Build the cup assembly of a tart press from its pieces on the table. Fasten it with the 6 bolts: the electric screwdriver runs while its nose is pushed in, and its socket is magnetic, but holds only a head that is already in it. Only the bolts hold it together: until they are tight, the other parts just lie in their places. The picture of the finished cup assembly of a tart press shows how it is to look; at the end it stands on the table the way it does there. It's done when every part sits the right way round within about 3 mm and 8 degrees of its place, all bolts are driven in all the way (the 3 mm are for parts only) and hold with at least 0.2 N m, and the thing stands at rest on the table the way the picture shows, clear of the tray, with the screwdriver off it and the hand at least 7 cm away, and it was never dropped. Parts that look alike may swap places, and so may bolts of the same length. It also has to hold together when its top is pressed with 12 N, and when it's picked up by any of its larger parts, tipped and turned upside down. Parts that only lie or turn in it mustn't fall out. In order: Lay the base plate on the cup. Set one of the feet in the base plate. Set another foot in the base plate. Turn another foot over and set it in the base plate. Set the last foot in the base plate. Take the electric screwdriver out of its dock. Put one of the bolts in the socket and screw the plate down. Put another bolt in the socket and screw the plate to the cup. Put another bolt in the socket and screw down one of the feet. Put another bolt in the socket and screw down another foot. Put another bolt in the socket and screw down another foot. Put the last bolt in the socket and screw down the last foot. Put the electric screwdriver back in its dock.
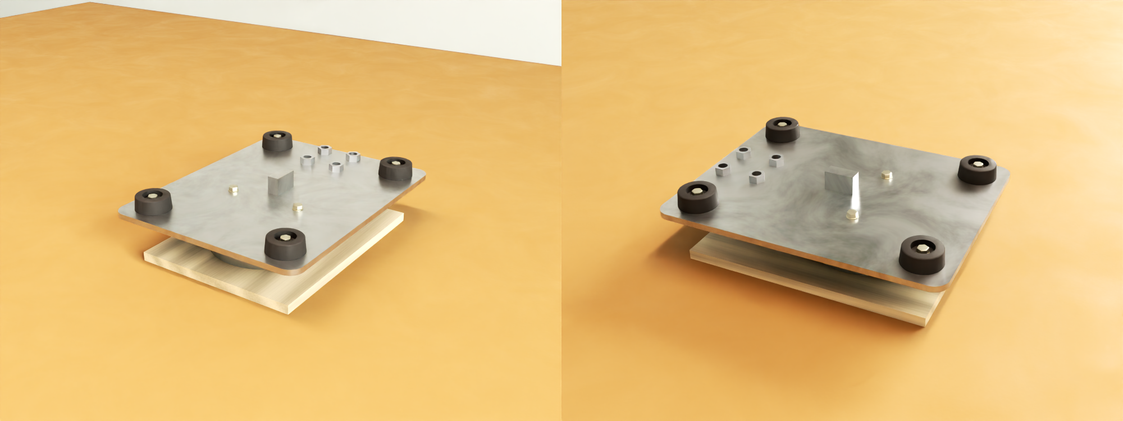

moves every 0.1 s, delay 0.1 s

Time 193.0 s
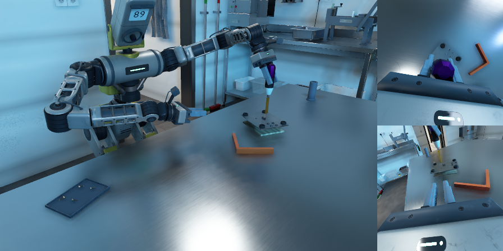C524 R516601512588518545545500411016e398588468 L587582543537586465432500427033e546550629

L501503500
L500502501
L500502501
L500502500
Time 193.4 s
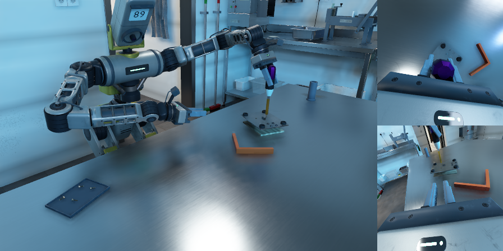C524 R516601512588518545545500411016e398588468 L588583543537586465432500427033e546550629

L500502500
L500502500
L499502501
L499502500
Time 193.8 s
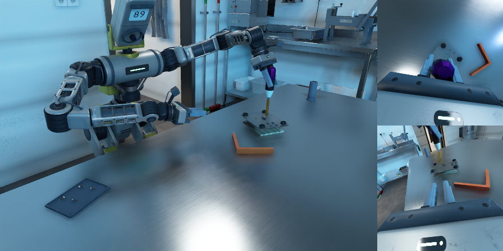C524 R516601512588518545545500411016e398588468 L588585543537586465432500427033e547551630

hold
L500499500
hold
hold
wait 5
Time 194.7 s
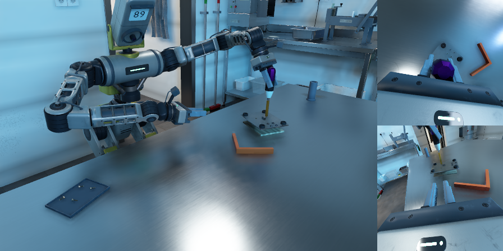C524 R516601512588518545545500411016e398588468 L588585543537586465432500427033e547551630

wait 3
R497500498
R492500494502501502500 L500500500
R484501486506502507496 L499501500
R476503478511504514500 L499503500
R470506470517508522500 L500505500
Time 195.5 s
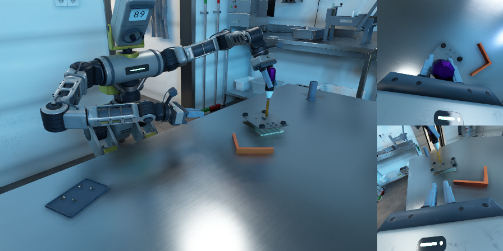C524 R511602508587522544543509410012e391586468 L588585543537586465432500427033e547551630

R467508466522511528500 L500507500
R466509464525514532500
R466510463525517533500e478468502 L500506500
R467510463524520533500
